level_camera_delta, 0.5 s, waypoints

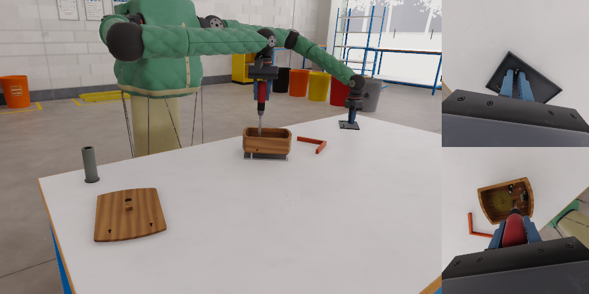R 160 245 1240, 0 100 1, -100 0 10, 35. L 711 462 1687, 1 100 0, 12 0 -99, 12. Camera 477, 0 34 94, 100 -1 0

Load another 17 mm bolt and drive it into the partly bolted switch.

R501502499500500500465 L499501501500500500488
